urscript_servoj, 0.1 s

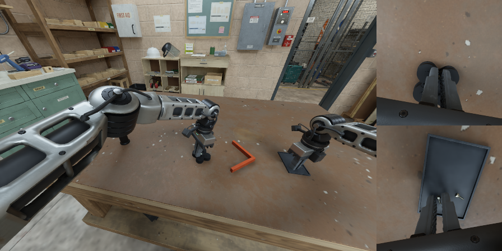R joints 74 60 -83 77 -96 82 -1, 489 -407 16, 0 0 -100, 31 -95 0, 10. L joints 94 -6 -117 51 -71 81 -8, 511 -4 36, -7 15 -99, 88 48 1, 6. Torso joints 318. Base. Camera 127 7 448, 82 6 -57, 8 -100 0
servoj([1.2919, 1.0455, -1.4460, 1.3378, -1.6814, 1.4242, -0.0225]) # right
rq_move(232) # right
servoj([1.6440, -0.1065, -2.0381, 0.8882, -1.2311, 1.4204, -0.1452]) # left
rq_move(241) # left
set_torso([0.318])
set_base([0.000, 0.000, 0.0000])

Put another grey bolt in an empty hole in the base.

servoj([1.2856, 1.0662, -1.4457, 1.3616, -1.6808, 1.4202, -0.0188]) # right
servoj([1.6407, -0.1084, -2.0396, 0.8848, -1.2321, 1.4187, -0.1467]) # left
rq_move(255) # left
set_base([0.000, 0.000, 0.0003])
